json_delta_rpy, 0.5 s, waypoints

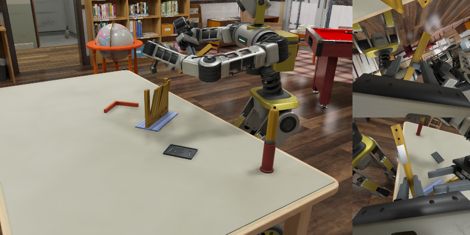R 320 -65 266, -19 72 -67, 77 53 35, 13. L 379 -27 256, -76 -51 -42, 24 -80 55, 52. Base. Camera 653 1447 613, -15 -91 -39, -99 16 0

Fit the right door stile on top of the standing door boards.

{"right": {"position": {"x": -0.1, "y": 0.0, "z": 0.1}, "rotation": {"roll": 0.0, "pitch": 0.0, "yaw": -0.1}, "grip": 0.00}, "left": {"position": {"x": -25.2, "y": 67.4, "z": -30.3}, "rotation": {"roll": 30.6, "pitch": 0.5, "yaw": 15.6}, "grip": 0.42}, "base": {"forward": -0.3, "left": 0.1, "turn_left": 0.0}}
